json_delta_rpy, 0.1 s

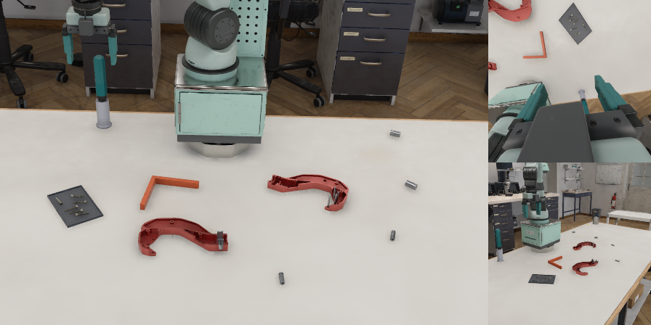R 221 -322 372, 0 1 -100, 0 -100 -1, 94. Camera 1730 -39 1091, -83 6 -56, 4 100 5

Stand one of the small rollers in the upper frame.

{"arm": {"position": {"x": 1.5, "y": 3.7, "z": -1.0}}}
